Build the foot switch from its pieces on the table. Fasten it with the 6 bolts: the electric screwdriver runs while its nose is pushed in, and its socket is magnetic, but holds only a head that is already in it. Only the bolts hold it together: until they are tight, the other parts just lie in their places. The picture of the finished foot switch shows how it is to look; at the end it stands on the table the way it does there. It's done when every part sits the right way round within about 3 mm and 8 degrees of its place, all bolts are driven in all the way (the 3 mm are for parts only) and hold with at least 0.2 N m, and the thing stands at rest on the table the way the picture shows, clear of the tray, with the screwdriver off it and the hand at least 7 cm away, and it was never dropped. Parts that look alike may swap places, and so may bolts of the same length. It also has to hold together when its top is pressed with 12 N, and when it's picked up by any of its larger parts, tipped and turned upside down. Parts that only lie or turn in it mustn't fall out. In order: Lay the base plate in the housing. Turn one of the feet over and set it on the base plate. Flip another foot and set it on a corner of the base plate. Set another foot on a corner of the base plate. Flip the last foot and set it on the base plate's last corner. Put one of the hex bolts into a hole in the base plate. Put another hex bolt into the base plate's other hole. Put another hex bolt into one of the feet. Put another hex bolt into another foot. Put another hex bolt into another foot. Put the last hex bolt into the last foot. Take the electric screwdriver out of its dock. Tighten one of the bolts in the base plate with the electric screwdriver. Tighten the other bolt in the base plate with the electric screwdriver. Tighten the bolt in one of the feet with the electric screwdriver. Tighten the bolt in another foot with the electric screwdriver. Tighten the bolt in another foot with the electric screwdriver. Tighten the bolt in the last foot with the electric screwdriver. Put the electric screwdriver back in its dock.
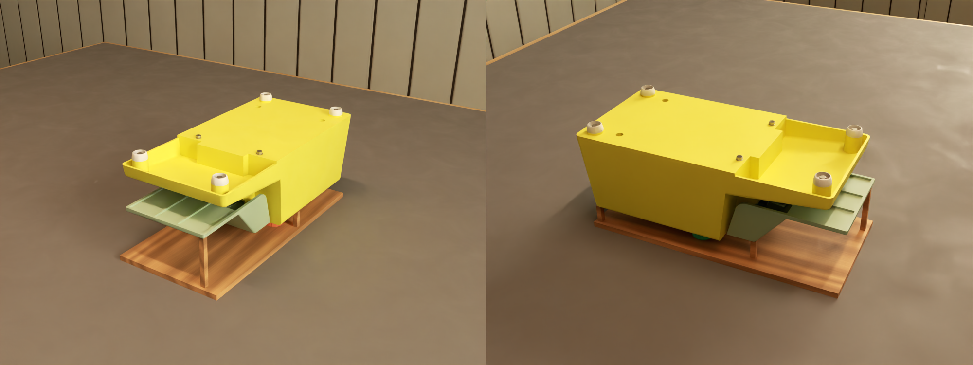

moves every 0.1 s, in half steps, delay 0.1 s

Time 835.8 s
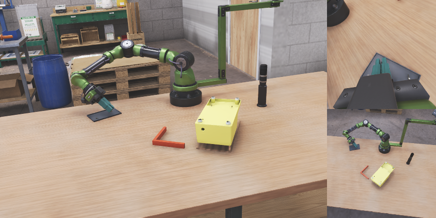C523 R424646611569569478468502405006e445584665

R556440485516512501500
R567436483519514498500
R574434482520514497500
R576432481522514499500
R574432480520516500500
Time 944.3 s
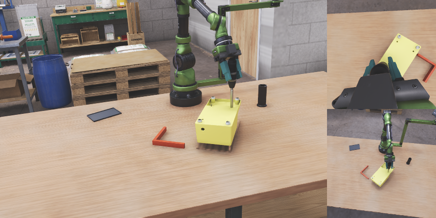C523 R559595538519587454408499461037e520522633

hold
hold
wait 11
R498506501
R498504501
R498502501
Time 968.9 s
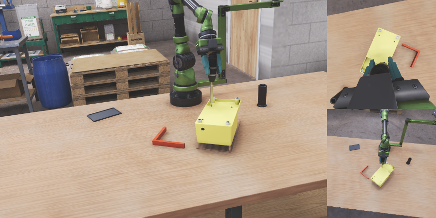C523 R540590542507590456403497477037e512522641

R502510496
R502504499
R500500500
hold
hold
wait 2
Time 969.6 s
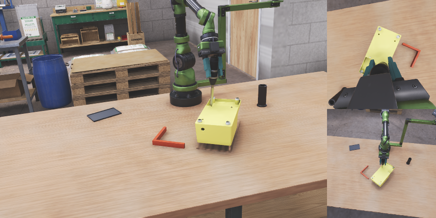C523 R541593542506591458403496477037e514522638

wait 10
R500500500
R500502500
R500504500
hold
R500502500
hold
R500504500
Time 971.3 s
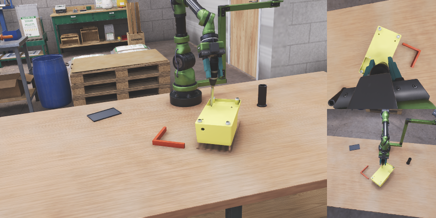C523 R541593542506591458403496477037e515522638

hold
R498502501
hold
hold
R500502500
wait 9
R500506500
R500512503
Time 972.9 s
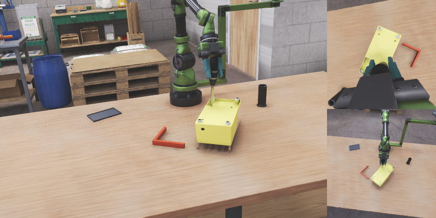C523 R541593542506591458403496477037e514522638

hold
R500508500
R500504500
R500500500
R500498500
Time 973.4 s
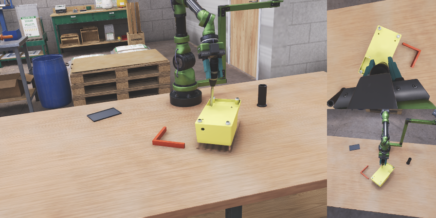C523 R541594542506591458403496477037e515522638

hold
hold
hold
hold
hold
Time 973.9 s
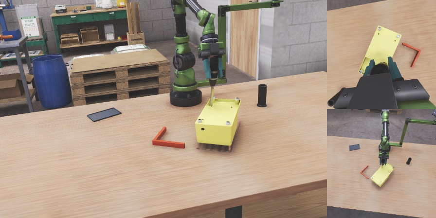C523 R541594542506591458403496477037e514522638

hold
hold
hold
hold
hold
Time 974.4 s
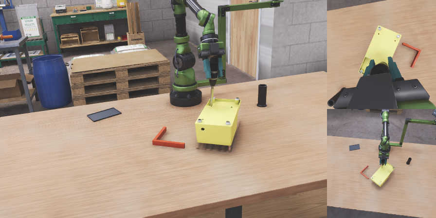C523 R541594542506591458403496477037e515522638

R496500505495500496500
R493500510491500494500
R493500510490500493500
R494500509491500494500
R495500506495500496500
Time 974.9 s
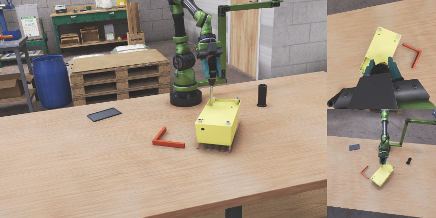C523 R540594543509588453403498477037e511522642

hold
R498502501
hold
hold
hold
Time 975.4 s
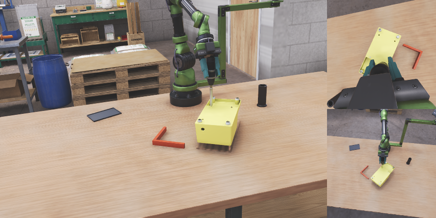C523 R539593544511586451403499477037e509522644

Re518498504
hold
hold
hold
hold
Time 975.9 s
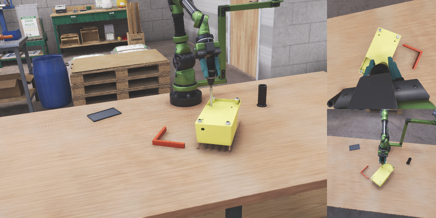C523 R539593544511586451403499477037e511522644

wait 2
R500506500
R500508500
R500508500
R498508501
R498508501
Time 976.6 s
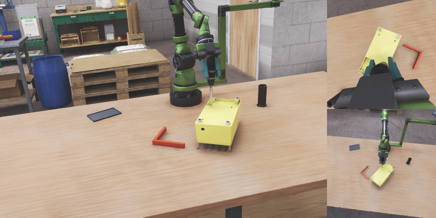C523 R539594544511587451403499477037e511522644

R500508500
R500508500
R500508500
R500510500
hold
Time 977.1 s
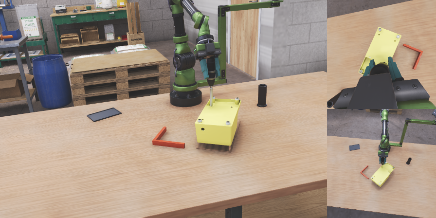C523 R539594544511586451403499477037e511522644

hold
hold
R498508501
hold
hold
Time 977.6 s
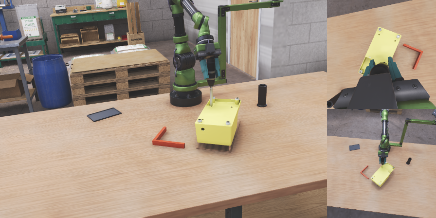C523 R539595544511586451403499477037e511522644

R500508500
hold
hold
hold
hold
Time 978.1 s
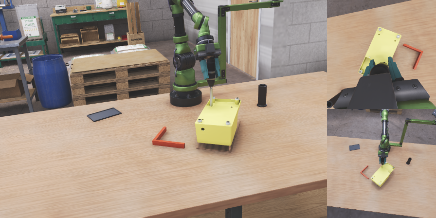C523 R539595544511586451403499477037e511522644

Re513500500
hold
hold
hold
hold
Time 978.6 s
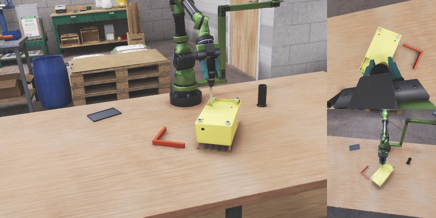C523 R539595544511586451403499477037e513522644

hold
R500508500
hold
R498510501
hold
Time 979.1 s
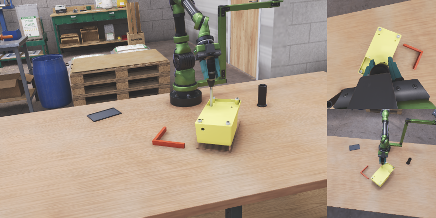C523 R539595544511586451403499477037e513522644

hold
hold
R500510500
hold
hold
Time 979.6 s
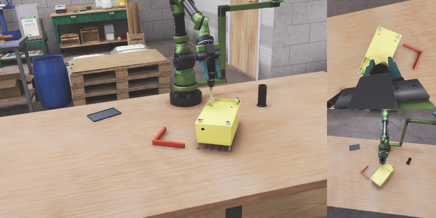C523 R539595544511586451403499477037e513522644

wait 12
R498504501
R500502500
R500500500
R503500500501500504500
R514502505498500514500
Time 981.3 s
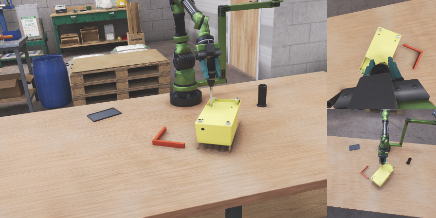C523 R539595544510586451403499477037e513522644

R523506508497500522500
R526508508495500526500
R528508507495500526500
R528510507496500528500
R528512507496500528500
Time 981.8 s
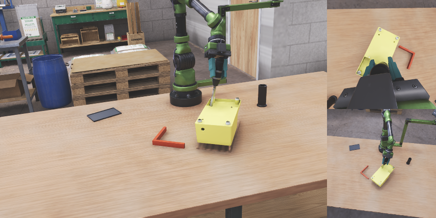C523 R546595546492584446405476477037e515522643

R526512505496500525500
R524512505497500522500
R515506504
R506500501500502503500
R503496500
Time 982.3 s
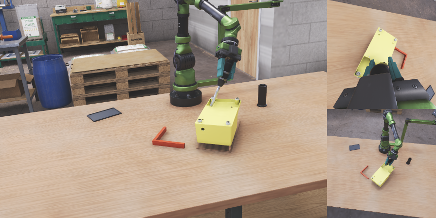C523 R552597547477579443412458479037e520522636

R504490502
R507486502
R507486502
R506490501
hold
